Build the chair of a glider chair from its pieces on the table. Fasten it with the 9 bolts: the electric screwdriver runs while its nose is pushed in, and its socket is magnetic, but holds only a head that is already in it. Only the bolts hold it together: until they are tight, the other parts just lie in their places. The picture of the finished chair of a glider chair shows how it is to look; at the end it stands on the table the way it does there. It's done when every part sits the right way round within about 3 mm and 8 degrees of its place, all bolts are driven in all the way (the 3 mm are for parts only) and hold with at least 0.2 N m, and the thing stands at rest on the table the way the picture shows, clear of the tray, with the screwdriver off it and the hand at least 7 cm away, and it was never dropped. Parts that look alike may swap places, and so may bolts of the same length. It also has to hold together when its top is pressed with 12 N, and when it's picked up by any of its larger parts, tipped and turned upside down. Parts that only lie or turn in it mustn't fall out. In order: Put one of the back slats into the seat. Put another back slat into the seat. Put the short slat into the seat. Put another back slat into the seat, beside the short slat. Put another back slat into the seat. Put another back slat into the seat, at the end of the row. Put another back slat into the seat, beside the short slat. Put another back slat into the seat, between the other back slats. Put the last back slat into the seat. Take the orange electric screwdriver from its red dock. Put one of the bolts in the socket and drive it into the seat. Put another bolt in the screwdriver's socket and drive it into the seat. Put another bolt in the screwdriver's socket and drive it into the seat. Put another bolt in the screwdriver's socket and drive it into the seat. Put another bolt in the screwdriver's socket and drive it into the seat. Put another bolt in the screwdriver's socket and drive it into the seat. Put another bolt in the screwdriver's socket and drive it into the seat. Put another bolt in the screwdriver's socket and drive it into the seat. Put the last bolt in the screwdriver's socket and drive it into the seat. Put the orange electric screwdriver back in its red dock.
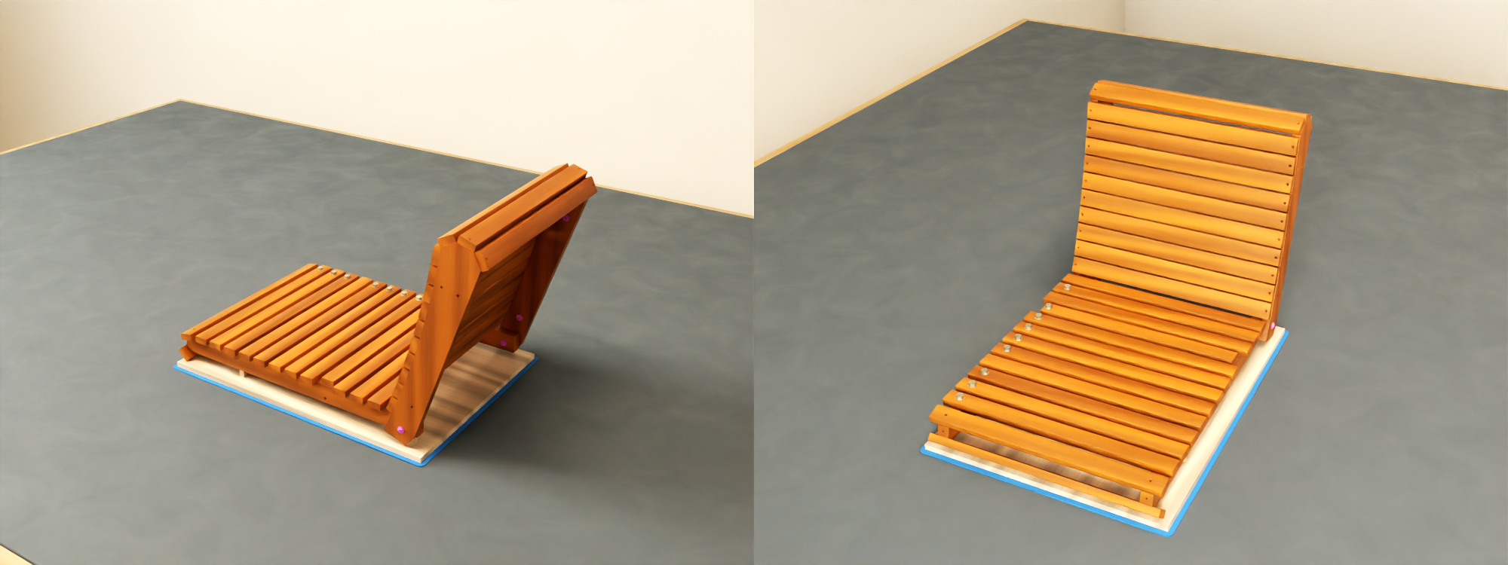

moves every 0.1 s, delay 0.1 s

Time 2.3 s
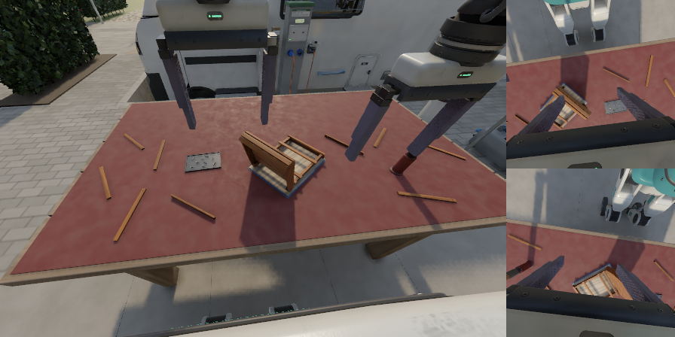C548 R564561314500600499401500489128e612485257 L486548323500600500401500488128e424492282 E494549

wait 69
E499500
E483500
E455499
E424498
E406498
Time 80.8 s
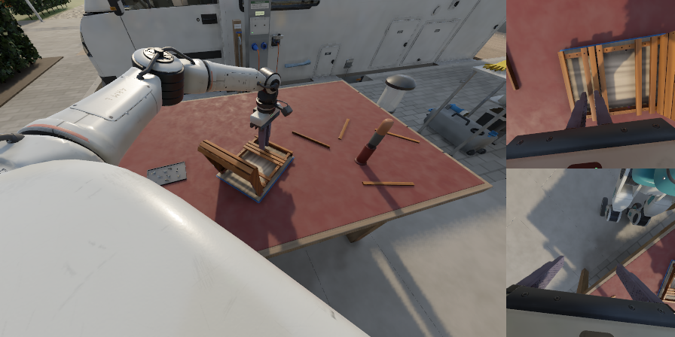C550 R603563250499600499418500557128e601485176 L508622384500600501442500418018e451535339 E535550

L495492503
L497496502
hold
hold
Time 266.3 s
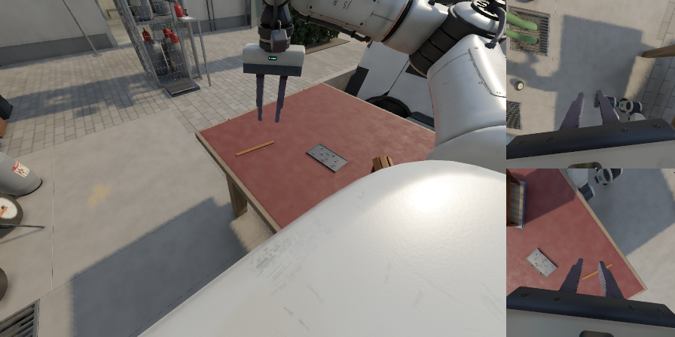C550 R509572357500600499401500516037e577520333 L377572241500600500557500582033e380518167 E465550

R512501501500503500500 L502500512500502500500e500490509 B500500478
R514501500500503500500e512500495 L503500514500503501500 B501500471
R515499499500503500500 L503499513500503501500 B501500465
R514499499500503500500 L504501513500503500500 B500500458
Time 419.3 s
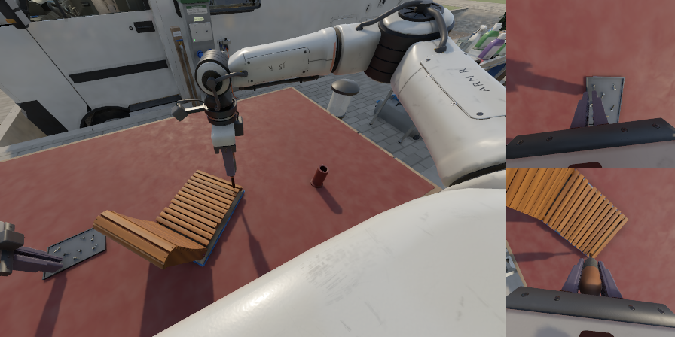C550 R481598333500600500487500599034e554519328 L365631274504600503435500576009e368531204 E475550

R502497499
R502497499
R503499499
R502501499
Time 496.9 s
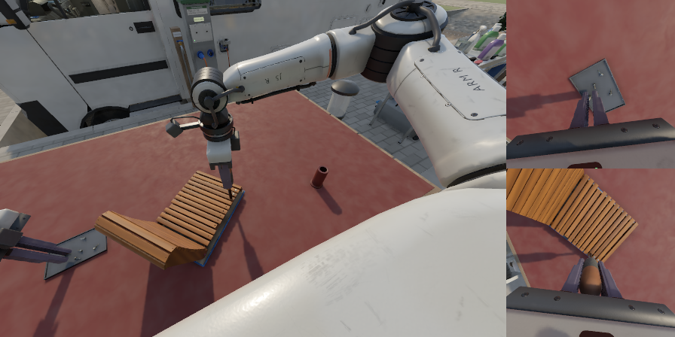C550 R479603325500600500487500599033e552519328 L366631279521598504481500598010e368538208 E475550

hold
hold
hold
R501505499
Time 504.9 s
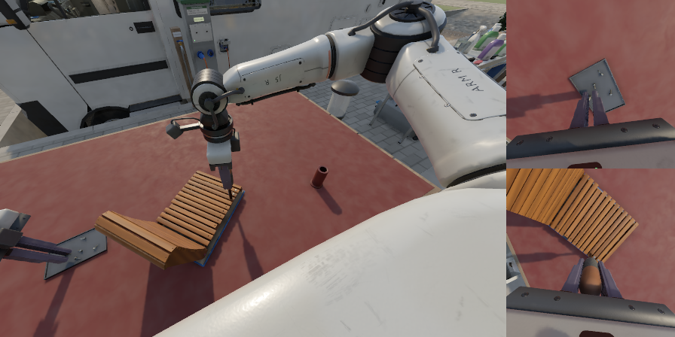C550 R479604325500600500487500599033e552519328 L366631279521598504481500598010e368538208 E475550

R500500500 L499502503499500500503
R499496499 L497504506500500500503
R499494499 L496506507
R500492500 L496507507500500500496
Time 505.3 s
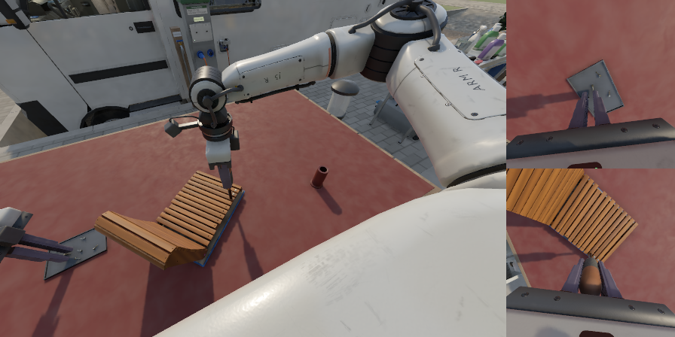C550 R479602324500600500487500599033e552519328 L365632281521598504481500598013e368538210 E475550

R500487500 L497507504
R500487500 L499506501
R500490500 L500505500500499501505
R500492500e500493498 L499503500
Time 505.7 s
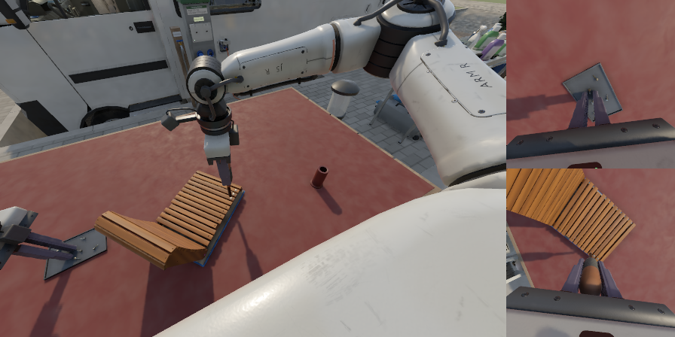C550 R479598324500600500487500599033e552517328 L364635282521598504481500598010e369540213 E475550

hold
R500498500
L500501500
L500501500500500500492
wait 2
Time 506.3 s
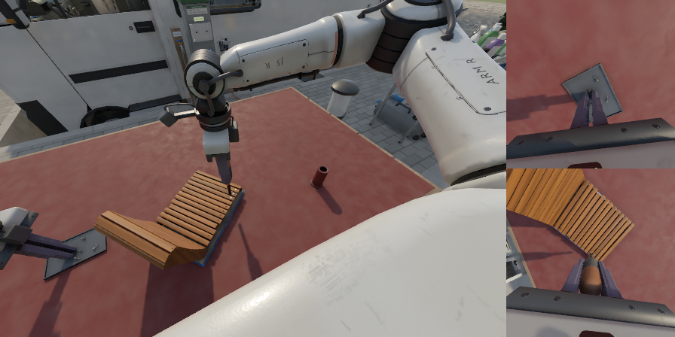C550 R479596324500600500487500599033e552515327 L364635282520598504480500598008e369540213 E475550

hold
hold
hold
hold
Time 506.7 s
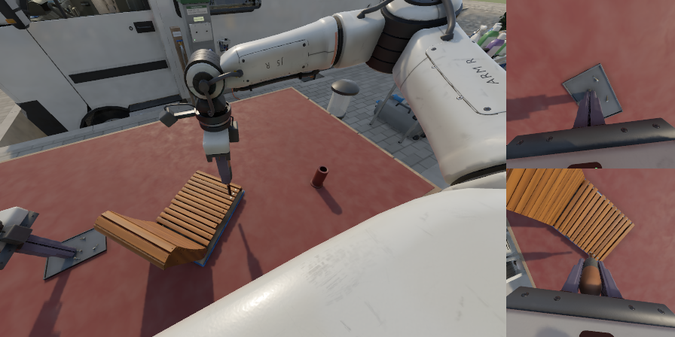C550 R479596324500600500487500599033e552515327 L364635282520598504480501598002e369540213 E475550

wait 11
R500498500 L500500500
R500495500500501500500 L500499500
R500490499500503500500 L500496500
R501483498500506500500 L500491501501501500500
R502476498500508500500 L502488503502503499500
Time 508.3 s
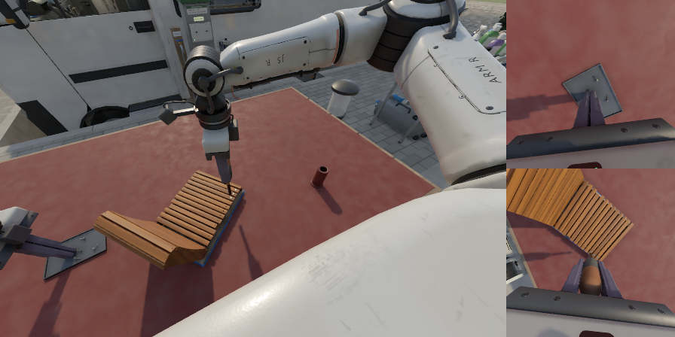C550 R479595324500600500489500599033e552514327 L364635282520598504480501598002e369540213 E475550

R501471498500509500500 L508484508503507498500
R500468498500510500500 L515481515505513497500
R501468498500511500500 L523479522509519495500
R502468498500511500500 L530478526512524494500e501496508
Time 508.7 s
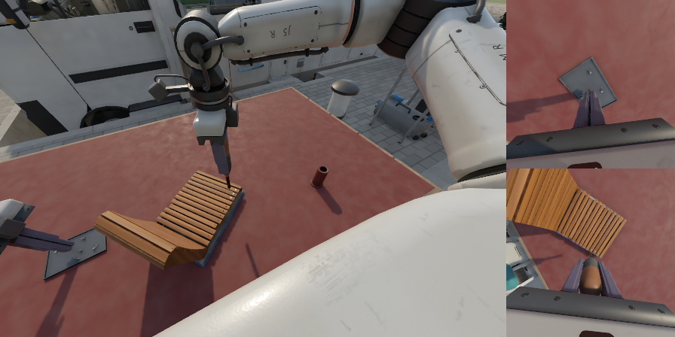C550 R479581323500600500505500600033e554507325 L369627287524597507495494600002e369538213 E475550

R503468498500511500500 L536478527514526494500
R502468498500511500500e502482492 L539478526516527494500
R502469498500511500500 L541479524517527494500
R502469497500511499500 L542480522518527495500
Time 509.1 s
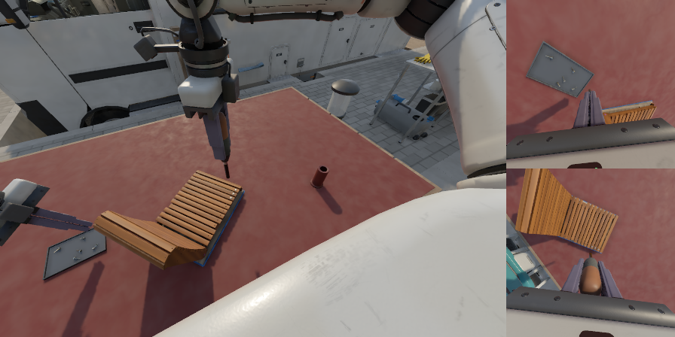C550 R480569323499600500520500598033e555502322 L382618297535593514527475593002e369537216 E475550

R501469497500510499500 L543481521519526496500
R501468497501510500500 L544480520520525497500
R501468497501511500500 L545480518521524497500
R501469497500511500500 L545480516522524498500
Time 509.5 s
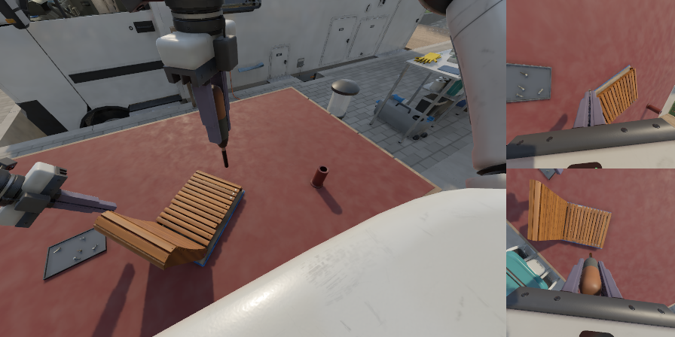C550 R481556321500600500535500594033e555496319 L401610307548585523558450565002e370539218 E475550

R501473497500509500500 L544481514522523499500
R501478497500508500500 L544481513523522499500e501504504
R501486498500506500500 L545480513524522499500
R500494499500503500500e500494497 L545479512525521500500
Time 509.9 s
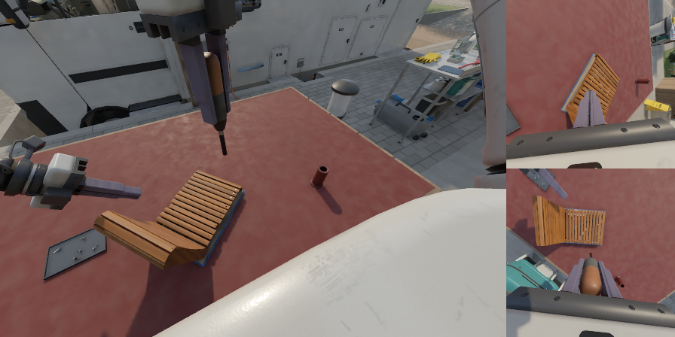C550 R481543320500600500549500587033e554490315 L423600314560574532573434516002e370541220 E475550

R500499500500501500500 L545480510525520501500
R500501500 L545480509526519501500
L546482509527518501500
L547482509527517502500
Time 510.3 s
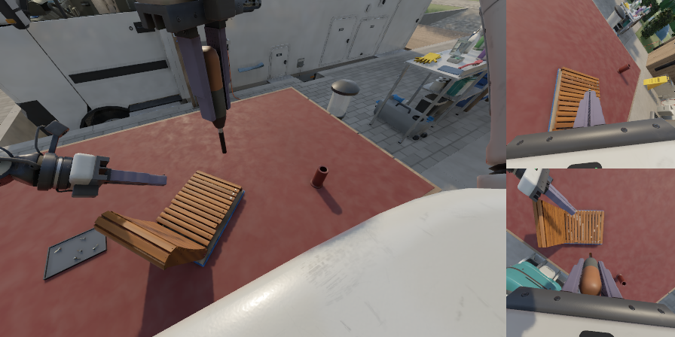C550 R481543320500600500551500586033e554490315 L443592319569561538572438468002e372546223 E475550

L547482506528516502500
L547481503529515503500
L547480500529513503500
L545481498528512503500
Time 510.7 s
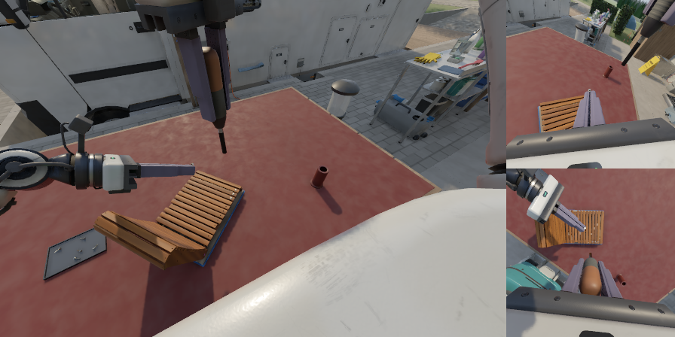C550 R481543320500600500551500586033e554490315 L461585321576549543563460434002e374551226 E475550

L540484495526511503500
L533488493522508503500
L522491494515505502500
L512496495508503501500
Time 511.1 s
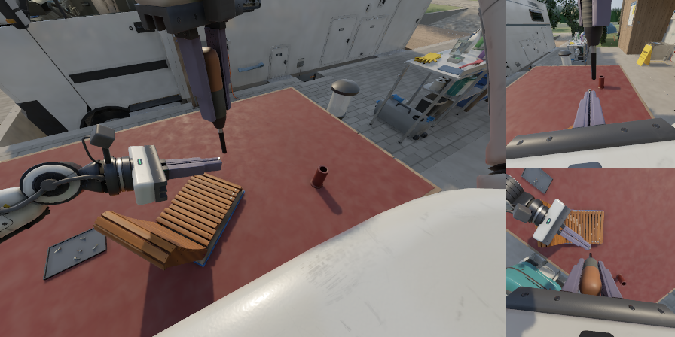C550 R481543320500600500551500586033e554490315 L479578320581535547553493415002e376556229 E475550

L505499498
L501500499501500500500
hold
L500500500
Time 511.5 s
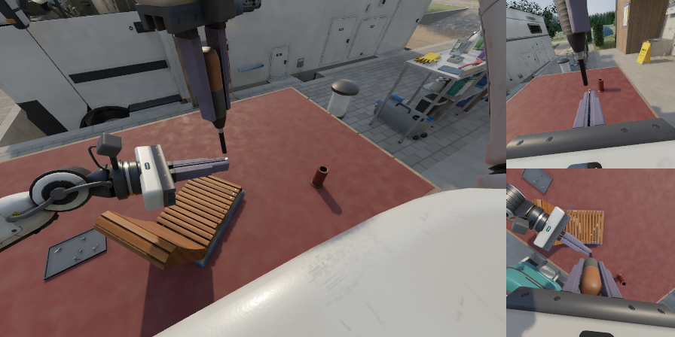C550 R481543320500600500551500586033e555490315 L482576318582533548550500414002e377557230 E475550

hold
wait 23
R501501498
R501504497
R502506497
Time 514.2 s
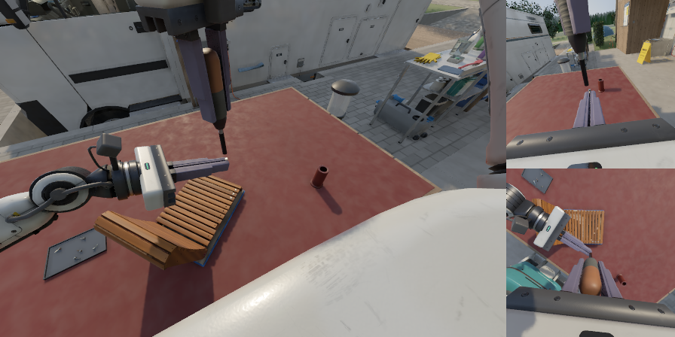C550 R482544319500600500551499586033e555490315 L482576318582533548551500414002e377557230 E475550

R501506497
R501505498 L500499500
R500503500
R500502500
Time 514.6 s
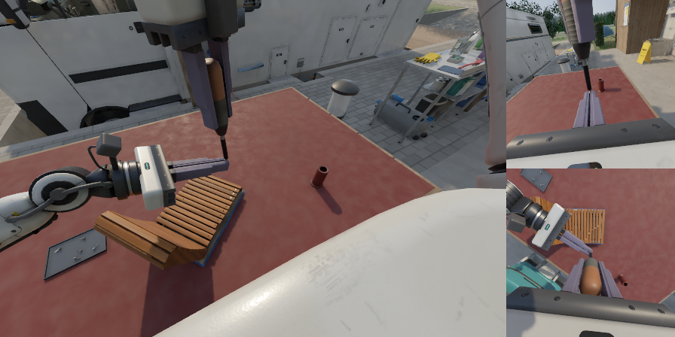C550 R482547318500600500551500586033e556491316 L482576318582533548551500414002e377557230 E475550

R500501500
hold
R500500500
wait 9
R500500500500496500500
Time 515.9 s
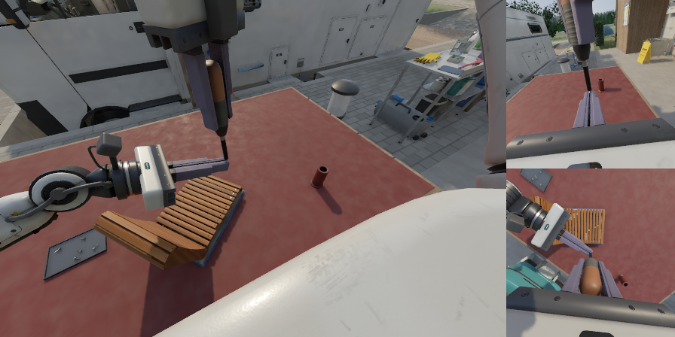C550 R482547319500600500551500586033e556491316 L482576318581533548551500414002e377556230 E475550

R500500500500489500500
R500500500500484500500
R500500500500483500500
R500500500500483500500
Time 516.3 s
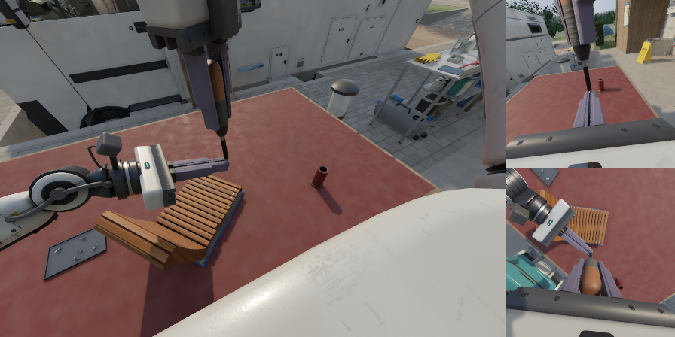C550 R482547319500600500538500592033e555492317 L482576318581533548551500414002e377556230 E475550

R500501500500482500500
R500500500500482501500 L500500499
R500499499500483501500
R499499499500483500500
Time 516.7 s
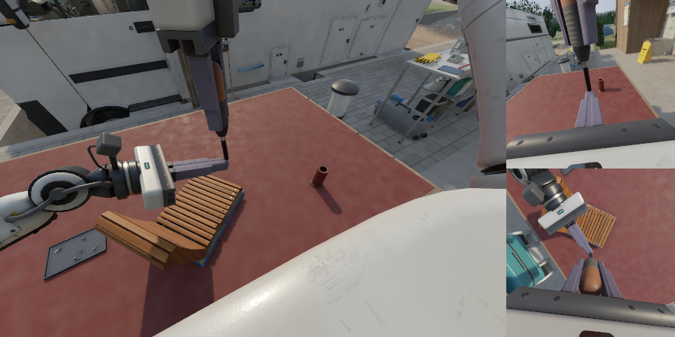C550 R482548319500600500512500599033e555494318 L482576318581533548551500414000e377556230 E475550

R499499500500483500500
R499500500500483500500e500502501
R500499500500483501500
R500499500500482501500
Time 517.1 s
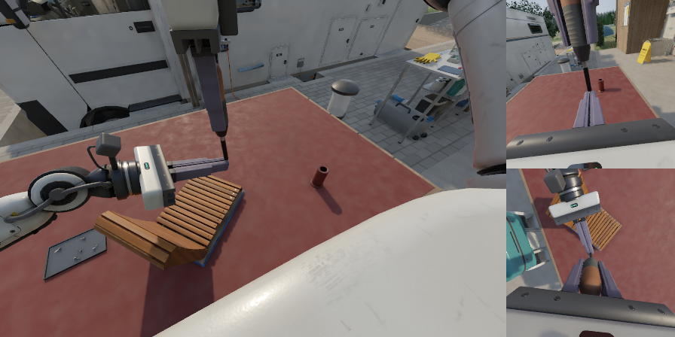C550 R482548319500600500483500599033e555496319 L482576318582533548551500414002e377556230 E475550

R500499500500482500500
R500500500500483500500
R500500500500483500500
R501500500500483500500
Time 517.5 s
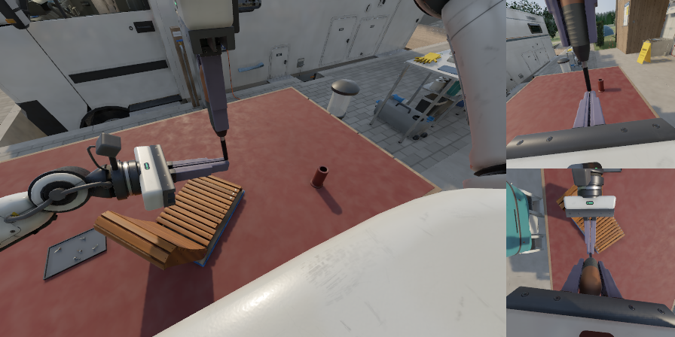C550 R482547319500600500460500592033e554497320 L482576318582533548551500414002e377556230 E475550

R500499500500483500500
R500499499500483500500
R500499499500483500500e500501500
R500500499500489500500
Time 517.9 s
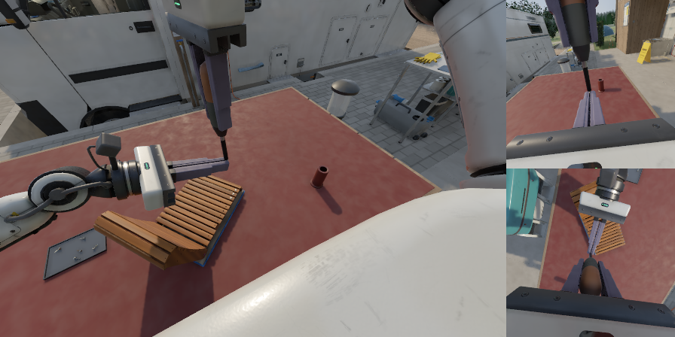C550 R482547319500600500438500578033e554499321 L482576318582533548551500414002e377556230 E475550

R500499500500500500500
R499499500500506500500
hold
hold
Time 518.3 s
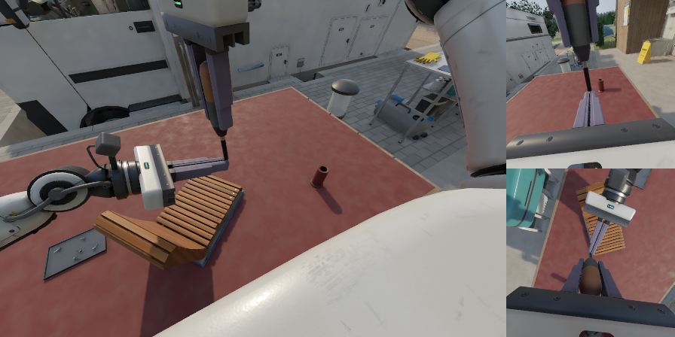C550 R482547319500600500435500576033e554499321 L482576318582533548551500414002e377556230 E475550

R500499500
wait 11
L500500500500501500515
L500500500500501500506
hold
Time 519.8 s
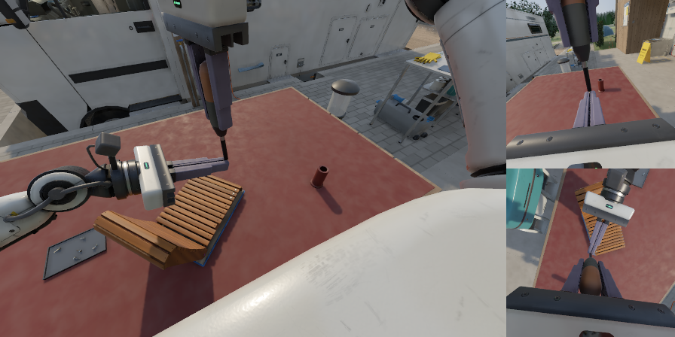C550 R482547319500600500435500576033e554499321 L482576318582533547550500414002e377557230 E475550

hold
hold
R500498500
R500496500
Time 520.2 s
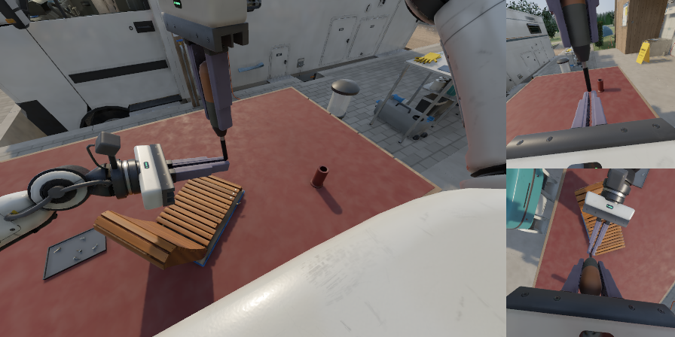C550 R482547319500600500435500576033e554499321 L482576318582533547550500413006e377557230 E475550

R500493500
R500491501
R499491502e499494497
R498493502
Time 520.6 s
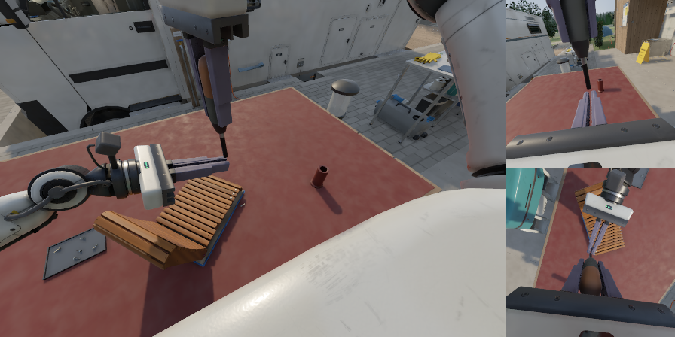C550 R482545319500600500435500576033e554497320 L482576318582533547550500413006e377557230 E475550

R499496502e500492495
R500497503
hold
hold
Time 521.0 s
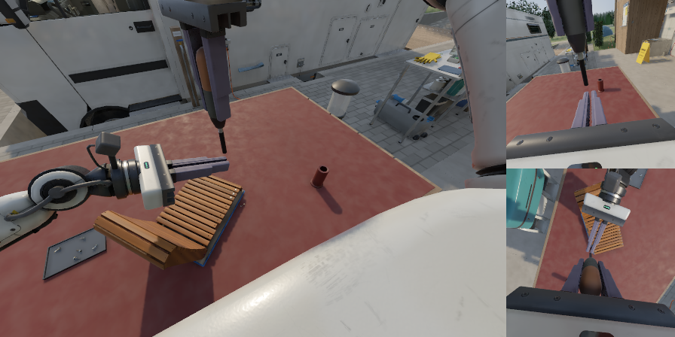C550 R481543320500600500435500576033e553495319 L482576318582533547550499413006e377557230 E475550

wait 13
L500500500500500500494
hold
hold
hold
hold
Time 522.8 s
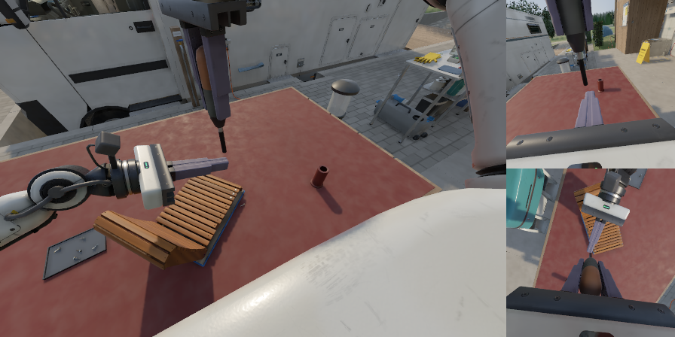C550 R481543320500600500435500576033e553495319 L482576318582533547550500413000e377557230 E475550

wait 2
L501500500502500498500
L501501501503500495500
L501501501505500490500
L501500501508500487500
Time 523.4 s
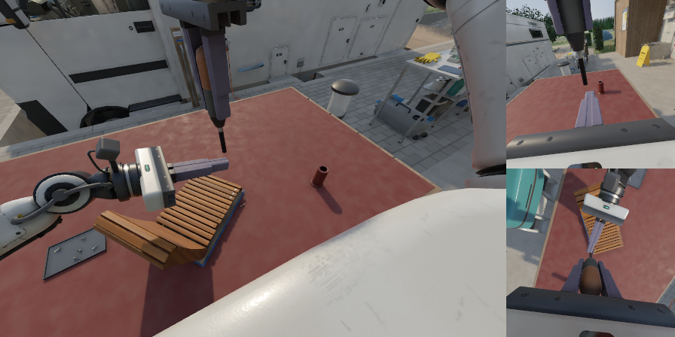C550 R481543320500600500435500576033e553495319 L482576319584527548550500413000e377560229 E475550

L501500501509499486500
L500500501508499487500
L500499501505500490500
L500499501503500494500
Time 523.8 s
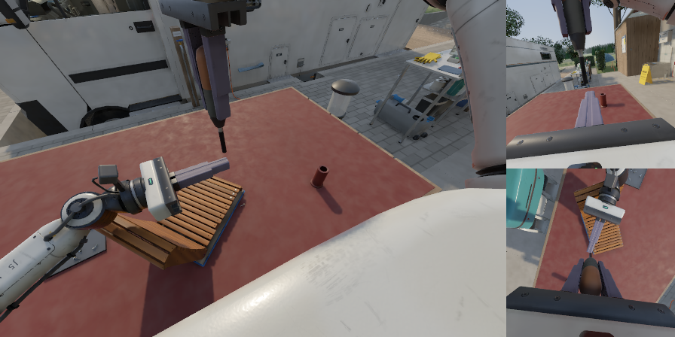C550 R481543320500600500435500576033e553495319 L482576319587503550550500413000e386581221 E475550

hold
L500501500501500499500
hold
hold
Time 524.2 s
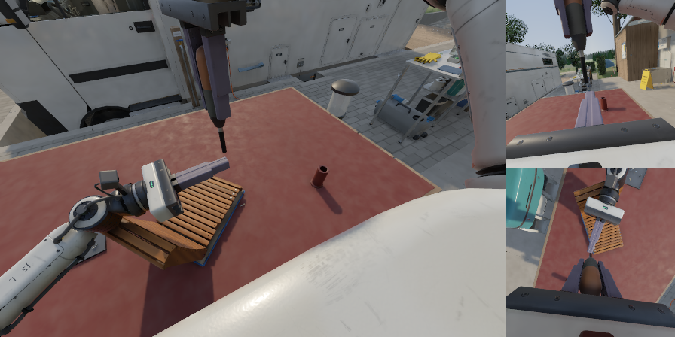C550 R481543320500600500435500576033e553495319 L482576319587500550550500413000e387583220 E475550

hold
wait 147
R500501500500499500500 L500499499500500502514
R501504500500498500500 L498497498500500505506
R502510500500495500500e505502502 L494494496501500510510
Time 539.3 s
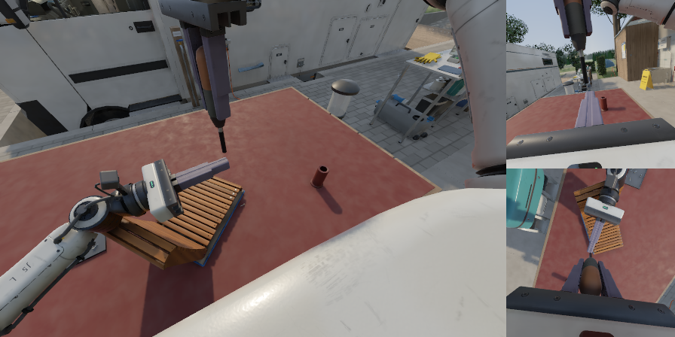C550 R481543320500600500434500575033e553495319 L482576319587501550550500413000e387583220 E475550

R503519500500491500500 L489492492502501517500
R504526502500489500500 L483492487502502523520
R505530504500487500500 L476493484502504528500
R506532504500485500500 L471495482501506530528
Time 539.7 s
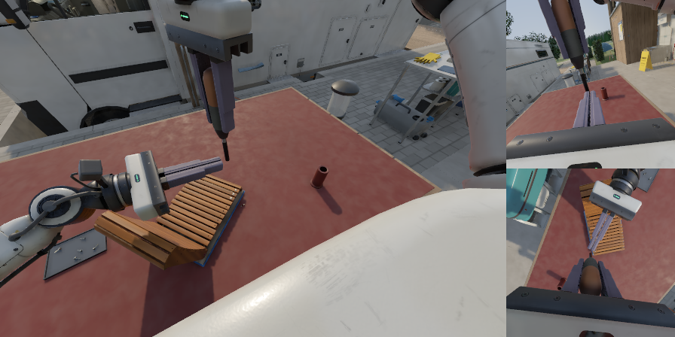C550 R483553321500600500424500565033e557501322 L476573315584524549546517413008e375560221 E475550

R507534503500484500500 L469498480501507531500e487453498
R507534502500485500500 L469501479500509531507
R507534502500485500500 L468502479499511530500
R506534502500484500500e508516505 L466502479499512530503
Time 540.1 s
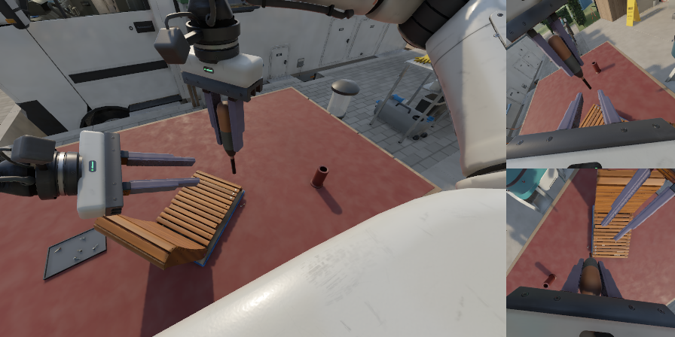C550 R485567322500600500412500548033e560508324 L464572307572556542527533410037e371546220 E475550

R505534503500485500500 L465502479498514529500
R505533503500485500500 L466502478496515528500
R505534503500485500500 L465502478494516528500
R505533503500486500500 L465501477493517527500
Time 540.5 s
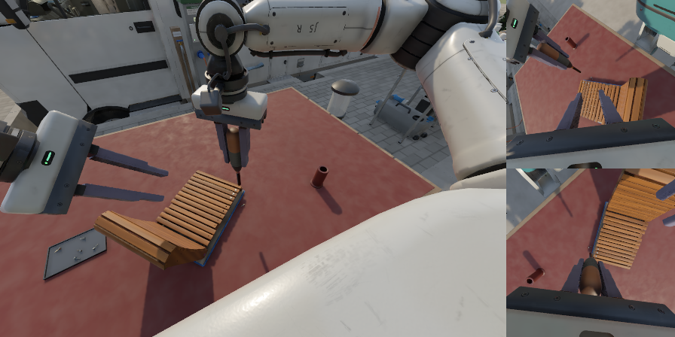C550 R487582323500600500404500527033e562515327 L449573298548583529494536407040e371535222 E475550

R504530501500487500500 L466501476492518526500e506478515
R504525501500490500500 L468501477491518524500
R502518501500493500500 L471499480491516521500
R501512500500496500500 L477499483491513517500
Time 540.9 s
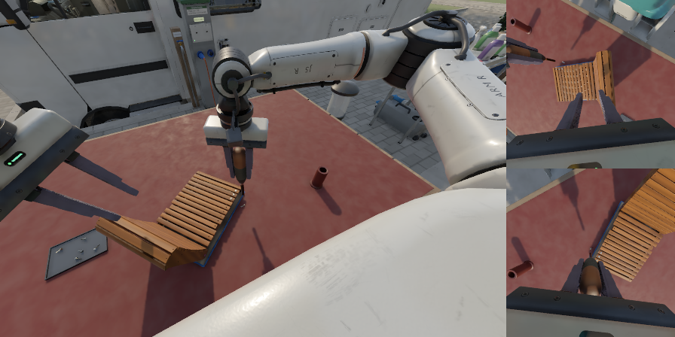C550 R489597324500600499400500508033e564523328 L434574289518598511461517410040e373528228 E475550

R500506500 L485499488494509511500
R500502500 L492500493496505506500
L498500497498503503500
hold
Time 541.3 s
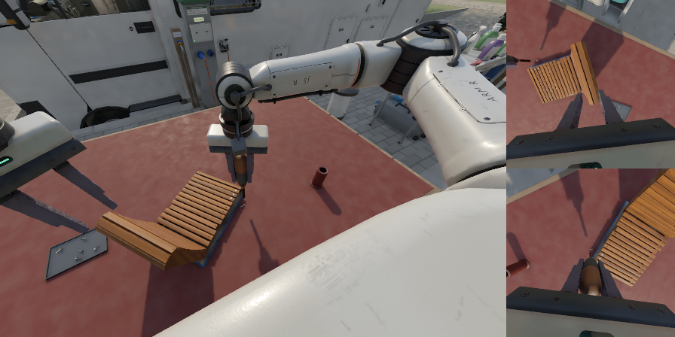C550 R489601325500600499400500504033e564525328 L426574283500600500447500415040e375524231 E475550

hold
L500500500
hold
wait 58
R499501499
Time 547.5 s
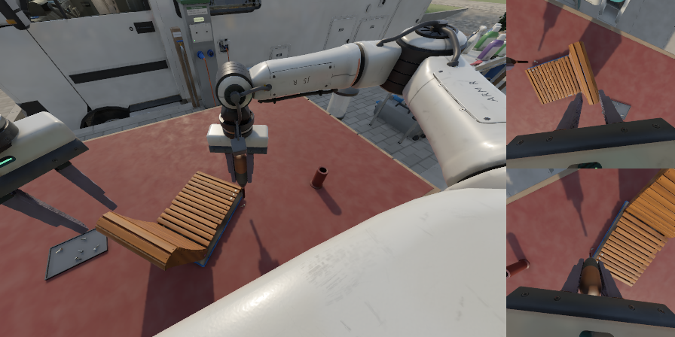C550 R489601324500600499400500504033e564525328 L427574283500600500446500416040e375524232 E475550

R499504497
R499507496
R499509496
R499511497
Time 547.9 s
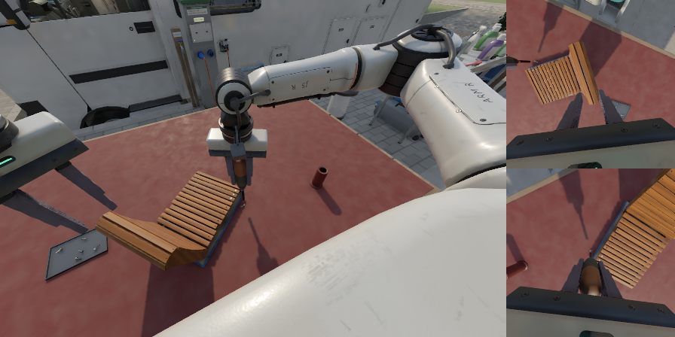C550 R489604323500600499400500504033e563527329 L427574283500600500446500416040e375524232 E475550

R499513499
R500513499
R500511499
R500507499
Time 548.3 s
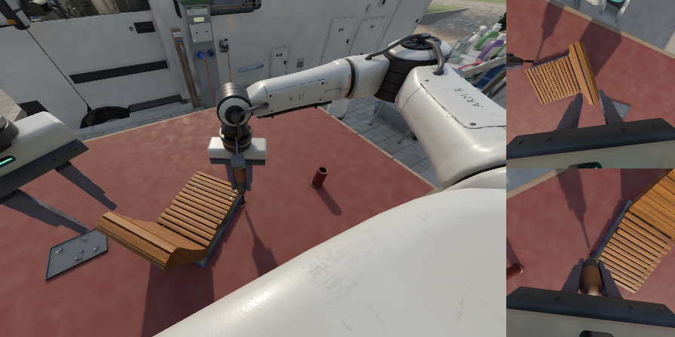C550 R489609323500600499400500504033e562529329 L427574283500600500446500416040e375524231 E475550

R500504500
R500503501
R500502501
hold
